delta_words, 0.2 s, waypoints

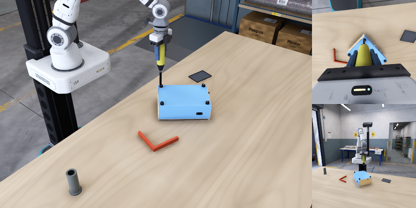R 20 710 1321, -1 100 0, 62 1 78, 38. Base. Camera 978, 0 60 80, 100 0 0

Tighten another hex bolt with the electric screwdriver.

R right 1 up 1 away 1 cw 1 close 10 B500500500
